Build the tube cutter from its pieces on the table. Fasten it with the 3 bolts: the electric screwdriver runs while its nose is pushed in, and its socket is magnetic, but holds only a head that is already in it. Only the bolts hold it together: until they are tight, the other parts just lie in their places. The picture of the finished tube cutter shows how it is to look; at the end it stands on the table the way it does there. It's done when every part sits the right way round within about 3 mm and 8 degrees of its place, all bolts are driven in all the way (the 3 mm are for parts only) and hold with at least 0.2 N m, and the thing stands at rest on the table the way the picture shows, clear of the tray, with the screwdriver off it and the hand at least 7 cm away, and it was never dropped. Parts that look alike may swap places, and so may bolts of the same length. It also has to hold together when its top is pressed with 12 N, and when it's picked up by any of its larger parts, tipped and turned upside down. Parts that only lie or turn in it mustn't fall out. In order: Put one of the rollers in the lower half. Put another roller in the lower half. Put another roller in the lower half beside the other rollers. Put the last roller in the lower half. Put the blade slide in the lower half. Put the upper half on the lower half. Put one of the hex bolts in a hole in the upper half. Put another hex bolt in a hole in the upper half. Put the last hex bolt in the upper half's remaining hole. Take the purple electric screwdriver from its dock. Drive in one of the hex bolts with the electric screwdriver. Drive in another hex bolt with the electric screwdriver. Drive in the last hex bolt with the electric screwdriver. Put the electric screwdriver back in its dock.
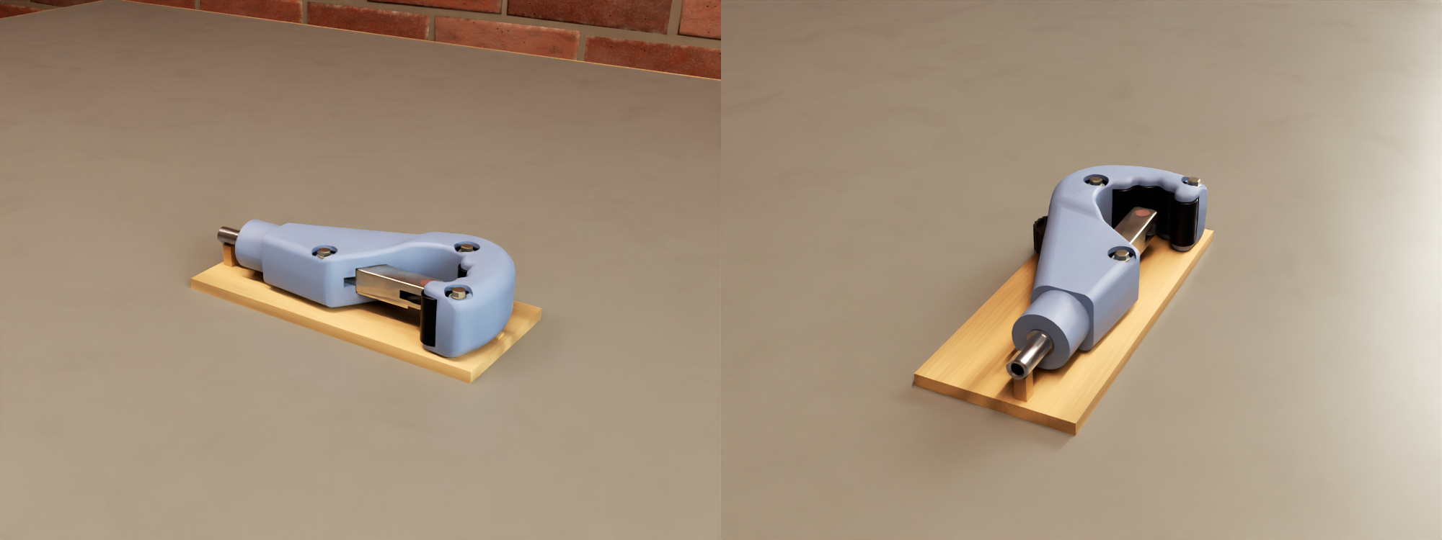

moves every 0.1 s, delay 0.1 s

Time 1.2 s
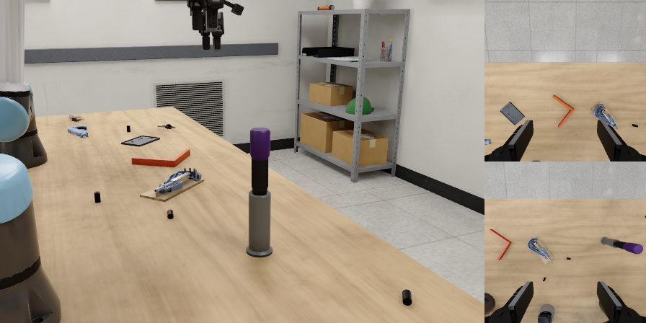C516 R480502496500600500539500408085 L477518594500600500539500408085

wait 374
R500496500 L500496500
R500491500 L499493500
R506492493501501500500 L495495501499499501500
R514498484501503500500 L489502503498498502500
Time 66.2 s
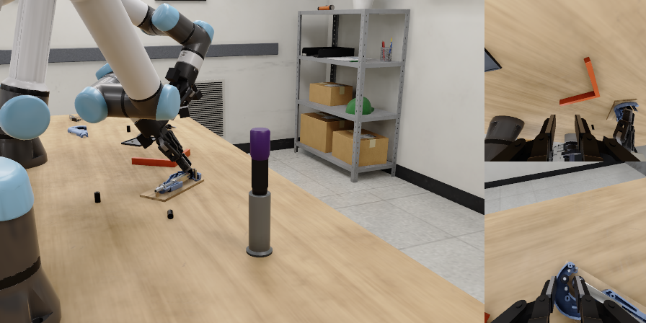C516 R462586541558582503505500400025 L443566603465582454579500439028

hold
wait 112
R500496501
R499490500499500500500
R500485495497498501500
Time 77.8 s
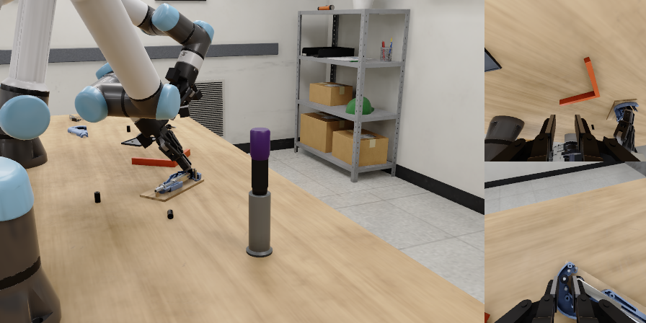C516 R462585541558582503505500400018 L443566603465582454579500439028

R501483489493496502500
R501486486489493503500
R499492485487491504510
R498495485486491504500
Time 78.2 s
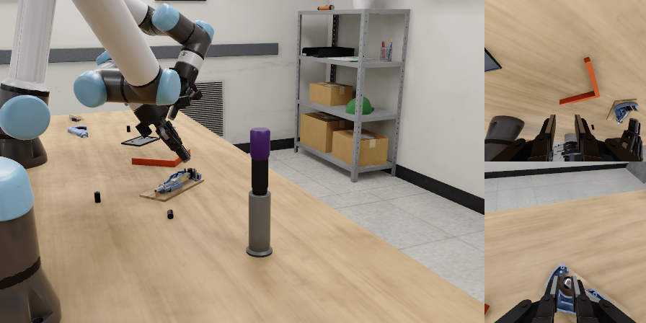C516 R462579537555583499512491401018 L443566603465582454579500439028

R498496484485490505500
R499497484485490506500
R499499485486491506500
R499499485486491506500
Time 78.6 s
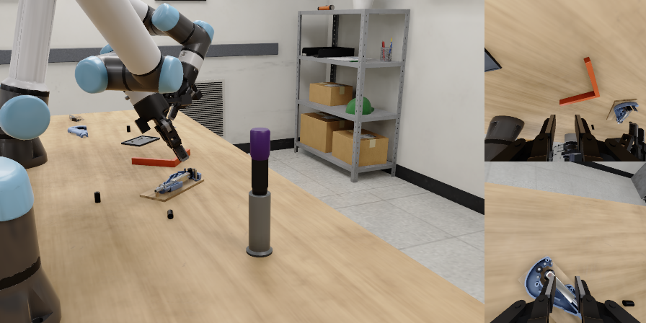C516 R462577530550586488528471408028 L443566603465582454579500439028

R500499484487490506500
R500499483487490507500
R500500483486490507500
R499500484486490507500
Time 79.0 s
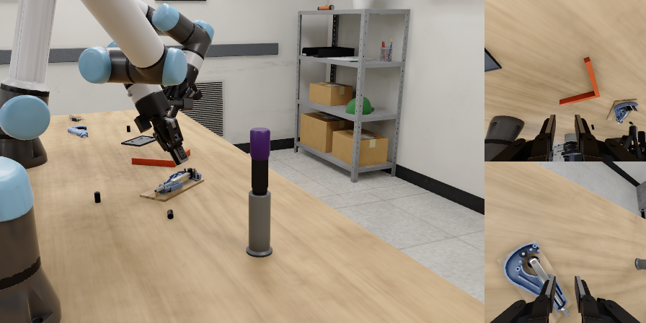C516 R462577523545587478544457421028 L443566603465582454579500439028

R499500484487490508500
R500499485488491508500
R500499484488491508500
R499500484487490509500
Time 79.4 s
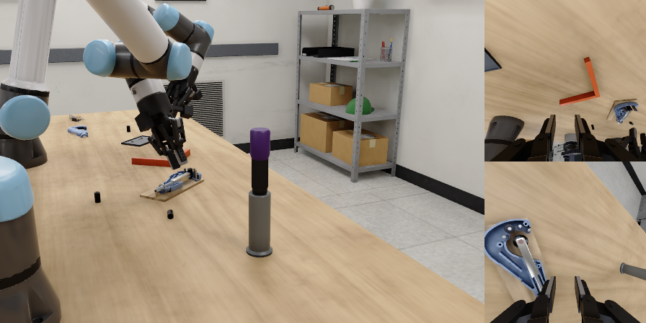C516 R461577516539586468561449439028 L443566603465582454579500439028

R499501484487490509500
R499502484488490510500
R499501484488491510500
R500500484488491510500
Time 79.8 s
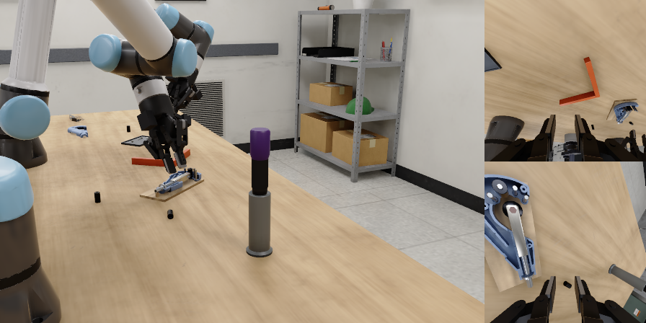C516 R461577508533584457576450460028 L443566603465582454579500439028

R500500484489491511500
R499501484489491511500
R500502485489491511500
R500503485489491511500
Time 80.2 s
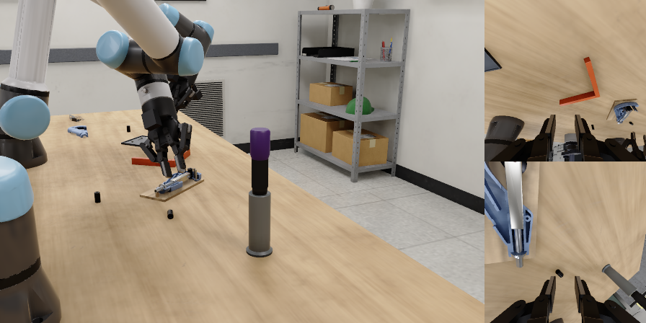C516 R461577501527581447588458479028 L443566603465582454579500439028

R500503484490491511500
R500503484490491512500
R500504483490492512500
R500505484490492512500
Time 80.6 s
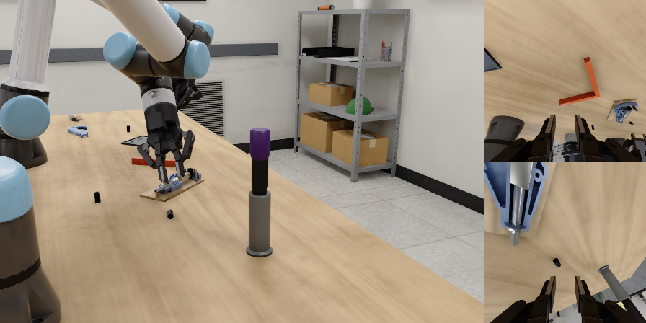C516 R461578494521576438596473499028 L443566603465582454579500439028

R500507485490492513500
R499511486491492513500
R499514488492493511500
R499515492494496507500
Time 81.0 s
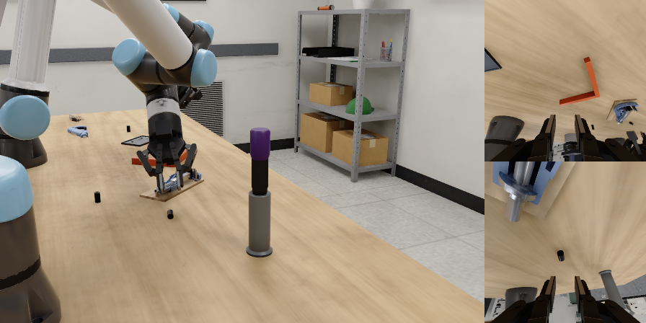C516 R461582487515570430599493513028 L443566603465582454579500439028

R499512497
R500507500500500501500
R500503500
hold
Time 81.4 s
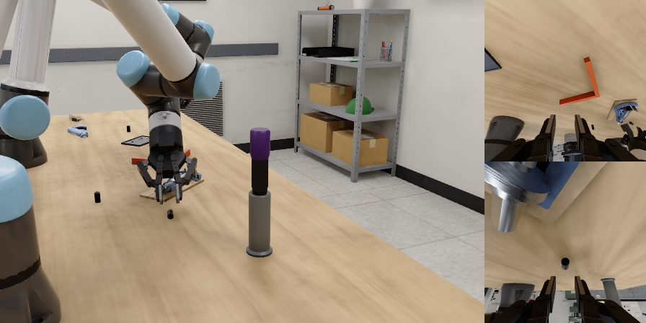C516 R460587485513567427599500517028 L443566603465582454579500439028

hold
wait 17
R500501500
R500504500
R500507500
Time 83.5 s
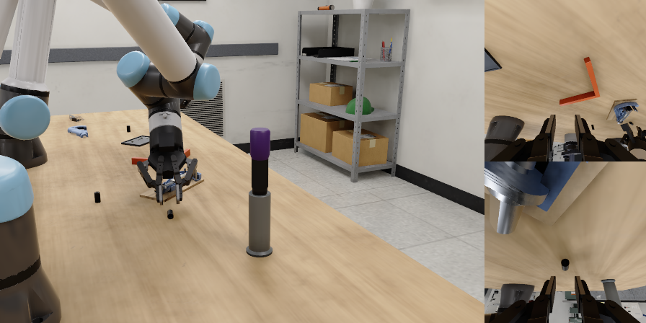C516 R460587485513567427599500517028 L443566603465582454579500439028

R500509500
R500510501
R500509501
R500507500
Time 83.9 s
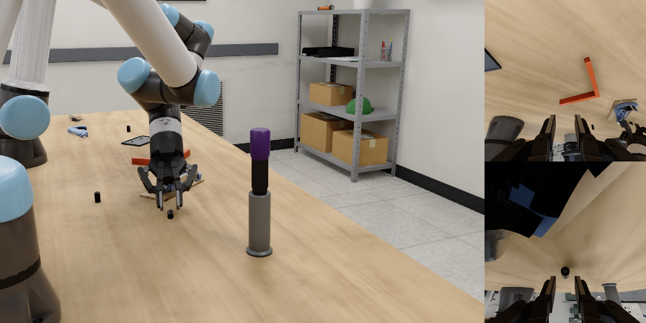C516 R460591485513567427599500517028 L443566603465582454579500439028

hold
hold
R500500500500500500472
hold
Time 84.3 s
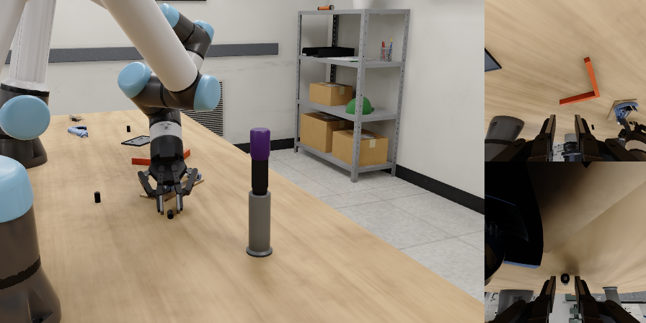C516 R460593485513567427599500517028 L443566603465582454579500439028

hold
hold
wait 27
R500498500
R499494500
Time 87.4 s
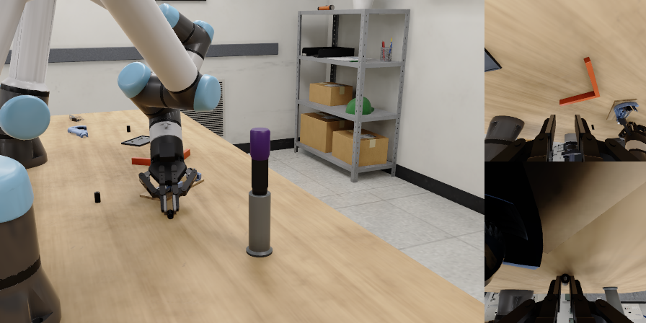C516 R460593485513567427599500517012 L443566603465582454579500439028

R499488501500499501500
R501480503502498503500
R503475504505498507500
R503478507509498511500
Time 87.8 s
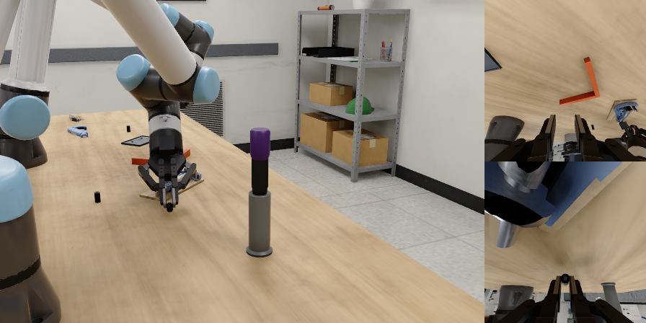C516 R460587486513568428598502519012 L443566603465582454579500439028

R503483511510497513500
R503487514511496513500
R504489515512495513500
R504492516512495512500 L500500500
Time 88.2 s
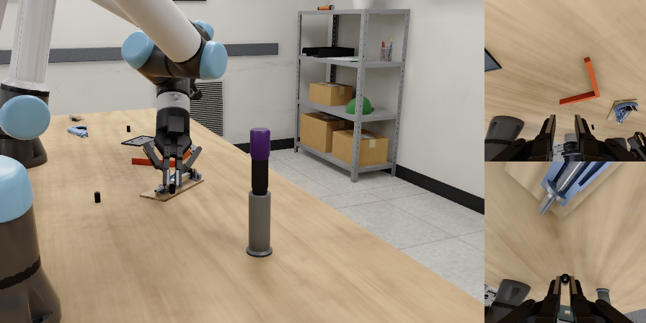C516 R462579490502580440595516525012 L443566603465582454579500439028

R504493517512495512500
R505494516512495512500
R506495516512495511500
R505497517513495511500
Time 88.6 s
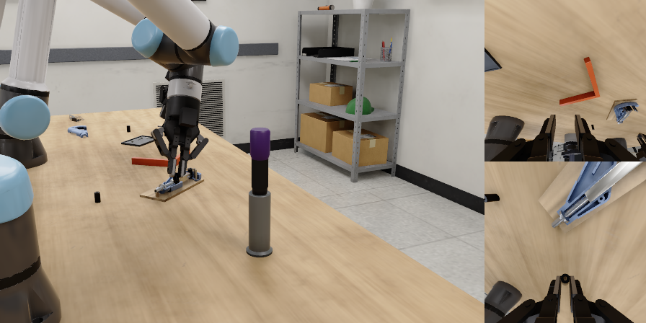C516 R463576498491589455589528537012 L443566603465582454579500439028

R504497518513495511500
R503497518513494511500
R504497518514494510500
R504497518514494510500
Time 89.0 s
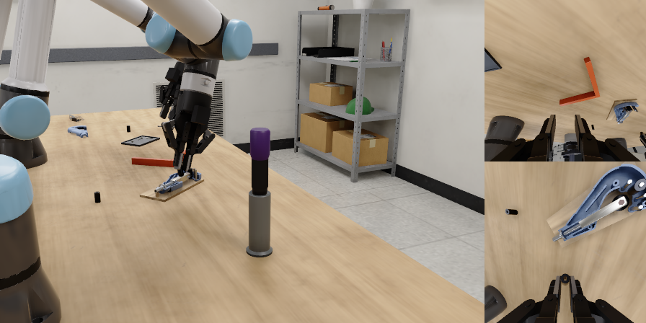C516 R465574505479593471580534550012 L443566603465582454579500439028

R504498518514494510500
R504499518515495509500
R504499518515495509500
R503499517515494509500
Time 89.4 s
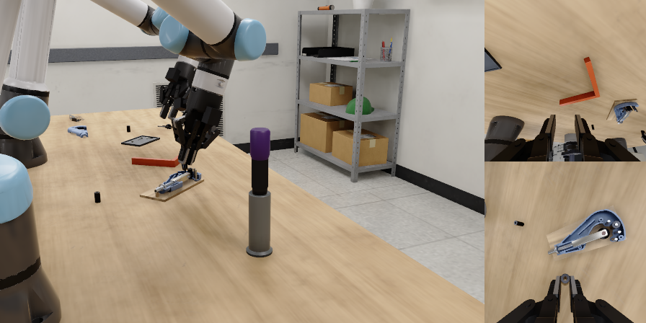C516 R467573514467594489569532564012 L443566603465582454579500439028

R503499517515494509500
R504500517515495508500
R505501518515495507500
R504501518516495507500
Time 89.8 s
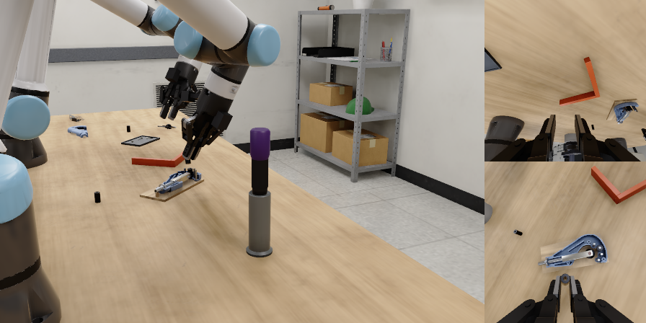C516 R468573522455589506559525577012 L443566603465582454579500439028

R504501519516496507500
R504502518516496507500
R504506517516495507500
R503512515514496505500
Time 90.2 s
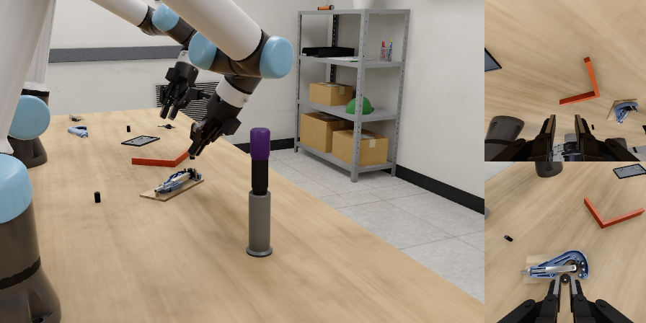C516 R470573530445581522551511585012 L443566603465582454579500439028

R502517513511498504500
R501516508
R500511502502500501500
R500506500
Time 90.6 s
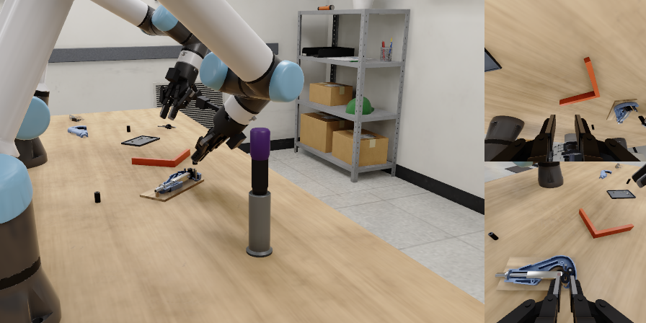C516 R471579535439573532547500588012 L443566603465582454579500439028

hold
hold
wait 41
R500501500
R500502499499500499500
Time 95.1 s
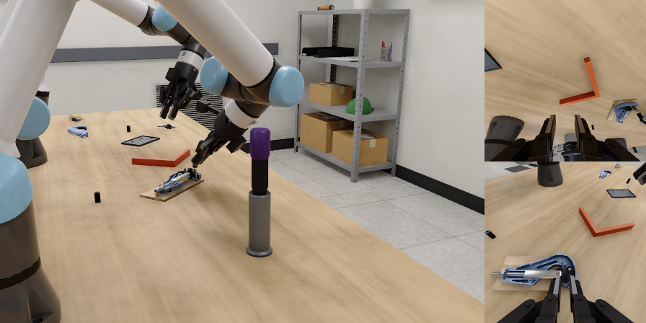C516 R471581535439573532547500588012 L443566603465582454579500439028

R500503499
R500503499
R500503500
R500503500
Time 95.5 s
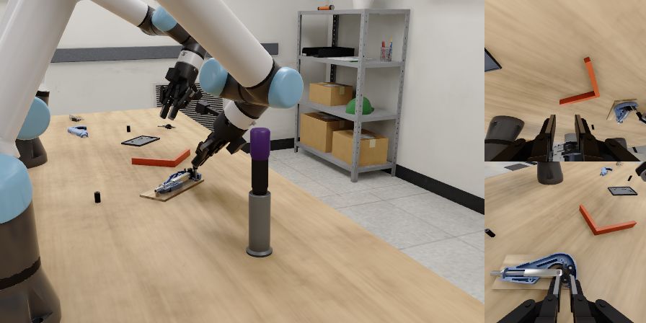C516 R471582535440573532547500588012 L443566603465582454579500439028

R500503500
R500504500
R500506500
R500505500
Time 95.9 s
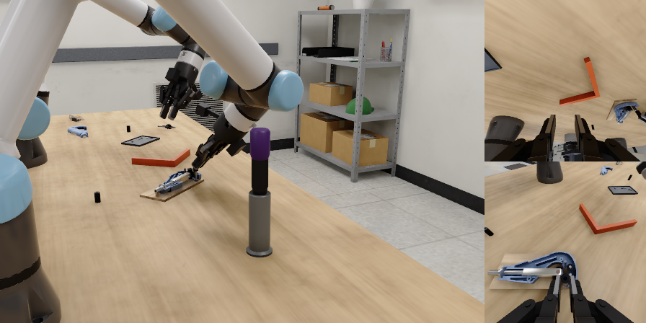C516 R472583535440573532547500588012 L443566603465582454579500439028

R500505500
R499505500
R499506500
R500505500
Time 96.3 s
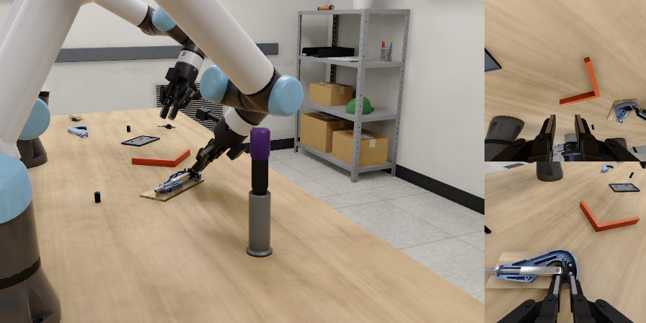C516 R472586535440573532547500588012 L443566603465582454579500439028

R500504500
hold
hold
hold
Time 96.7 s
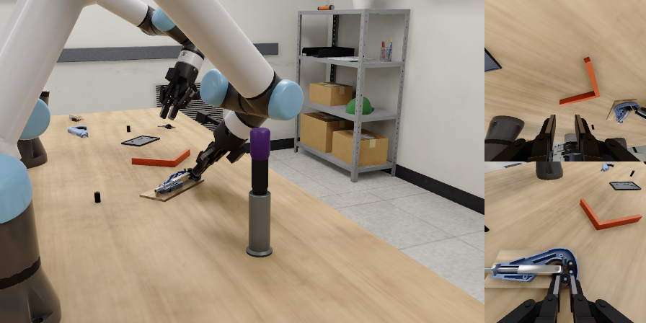C516 R472587535440573532547500588012 L443566603465582454579500439028

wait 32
R500500500500500500514
R500500500500500500506
hold
hold
hold
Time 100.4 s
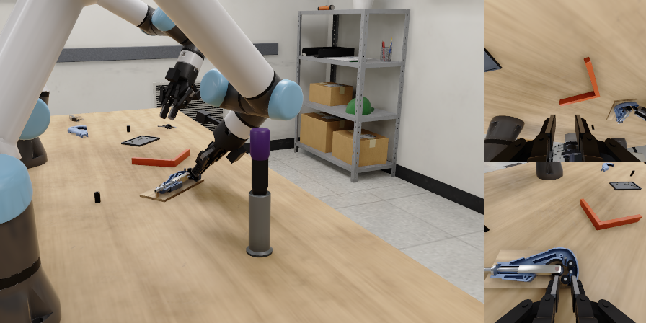C516 R472587535440573532547500588018 L443566603465582454579500439028

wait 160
R500497500
R500492500
R497485498498501499500
R492480496495501497500
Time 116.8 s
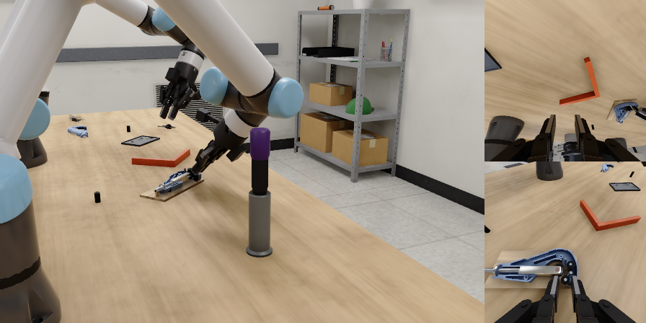C516 R472586535440573532547500588018 L443566603465582454579500439028

R486482493491502495500
R481489489487504493510
R478493488486505491500
R478494490486505491500
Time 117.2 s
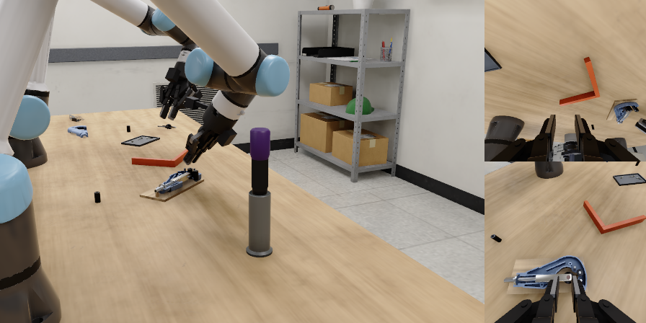C516 R466579532447581524551508586018 L443566603465582454579500439028

R479496490486505491500
R478497488486505491500
R479498487486505490500
R478498487486506490500
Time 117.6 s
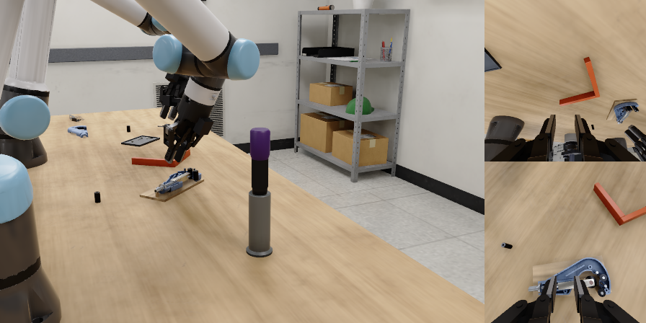C516 R456577527460591510559517579028 L443566603465582454579500439028

R477499488486506489500
R477499489487505489500
R477499489487505489500
R479500488488506489500
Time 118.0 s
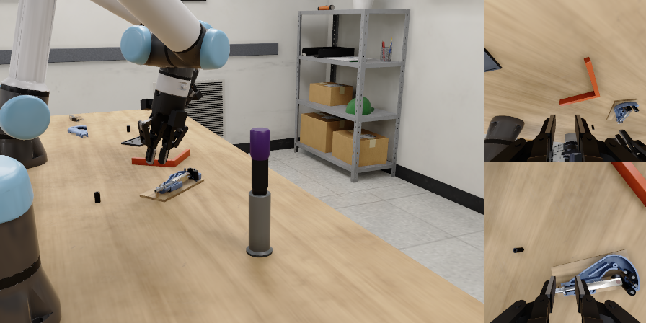C516 R446576521476597494569522569028 L443566603465582454579500439028

R478500488488506489500
R477500488488506489500
R476500488488506488500
R476501488489506487500
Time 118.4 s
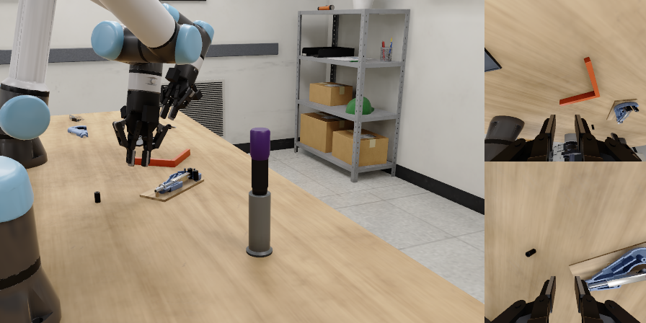C516 R436576516491597477579521558028 L443566603465582454579500439028

R477502488489505487500
R478502488489505487500
R478503488489506487500
R478504489490506487500
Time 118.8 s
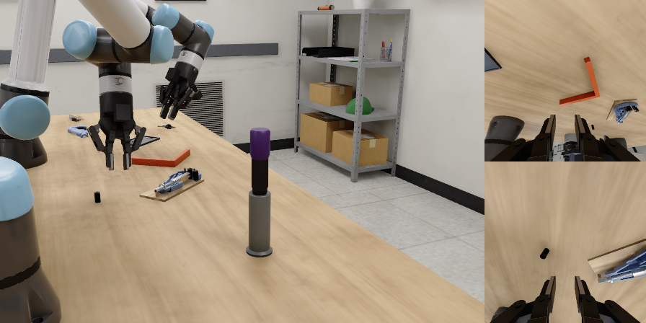C516 R426577511508592462587513548028 L443566603465582454579500439028

R479508489491505488500
R480511489492504489500
R487513491495502493500
R494512496498501497500
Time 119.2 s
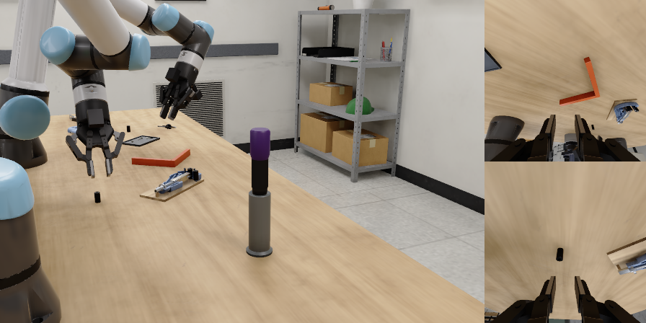C516 R417580505521583449592501540028 L443566603465582454579500439028

R498508500
hold
hold
hold
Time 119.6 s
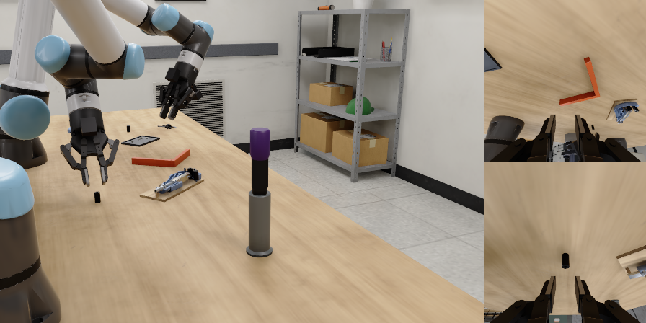C516 R416583505523582447592500539028 L443566603465582454579500439028

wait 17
R500502500
R500505500
R500508500
R500511500
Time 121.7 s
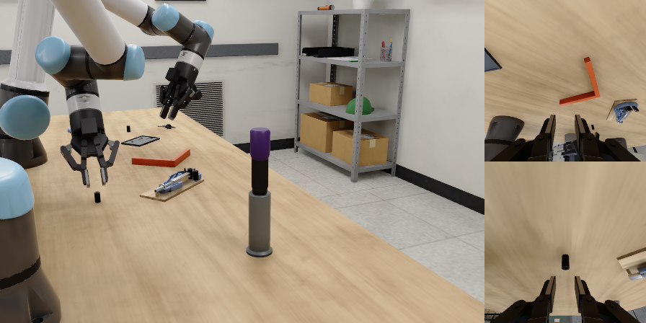C516 R416584505522582447592500539028 L443566603465582454579500439028

R500510499
R500507499
R501504500
hold
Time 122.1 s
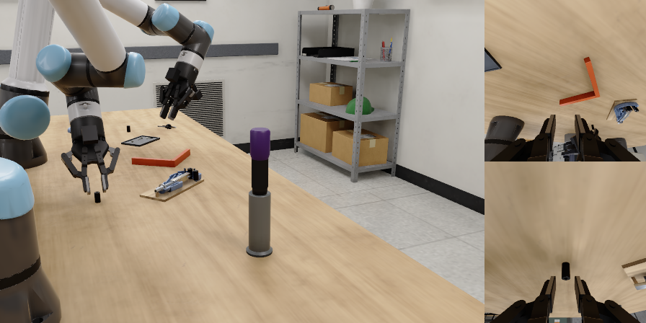C516 R416588505522582447592500539028 L443566603465582454579500439028

R500500500
R500500500500500500472
R500500500
hold
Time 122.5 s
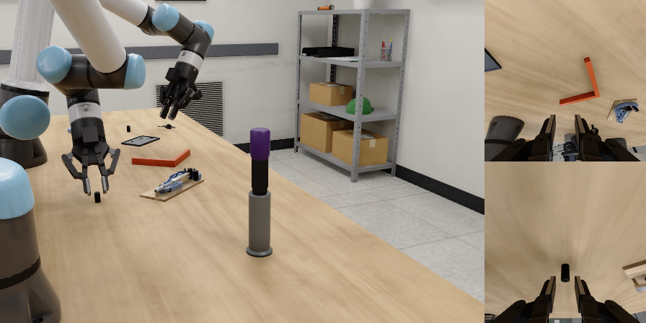C516 R416589505522582447592500539028 L443566603465582454579500439028

hold
hold
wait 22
R500498500
R500493500
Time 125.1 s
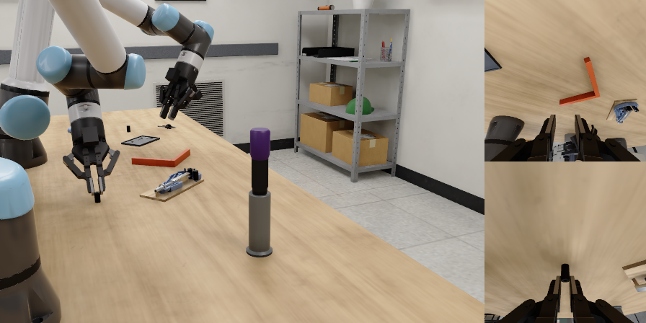C516 R416589504522582447592500539012 L443566603465582454579500439028

R502486502
R507477505500498500500
R516473510500496500500
R527477518500493500500
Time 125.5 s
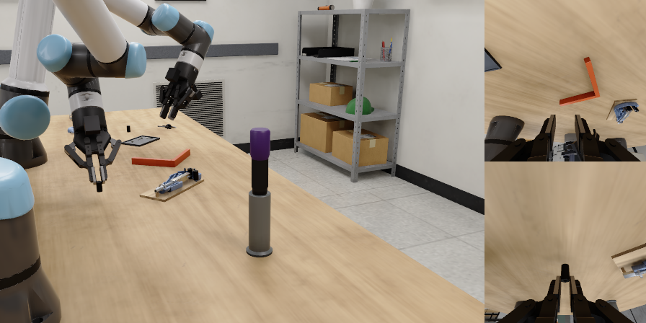C516 R418581506523582448591500541012 L443566603465582454579500439028

R535482523500491500500
R539487525500491500500
R541491526500490500500
R541495527500490499500
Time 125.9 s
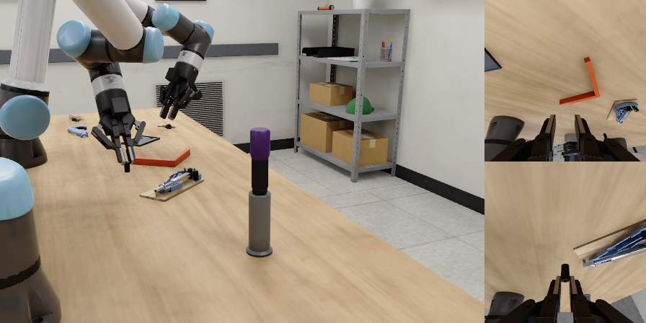C516 R434574516529583452585501552012 L443566603465582454579500439028

R542496529500490499500
R543497531500490499500
R544497532500490499500
R543499531499490499500
